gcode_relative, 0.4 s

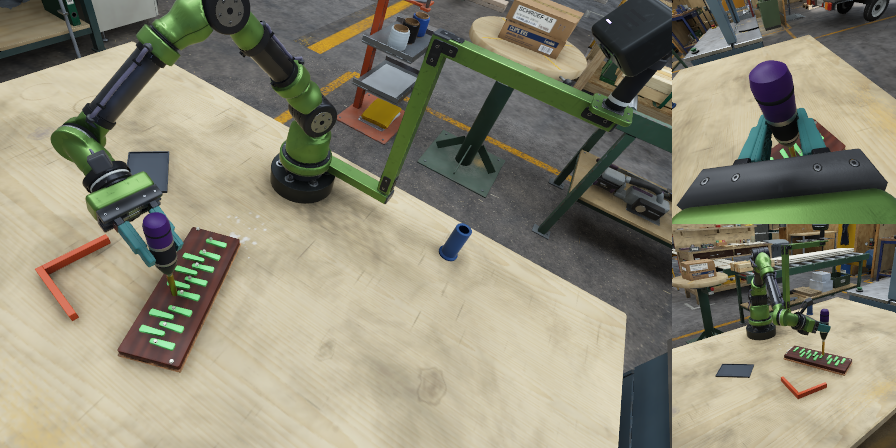R 450 26 939, 14 90 -40, 99 -15 0, 37. Camera 654 378 1460, -62 -24 -74, -53 83 18

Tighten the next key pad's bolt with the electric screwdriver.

G91 G1 X-11.4 Y2.2 Z-1.4 A0.0 B0.0 C0.0 S0.1
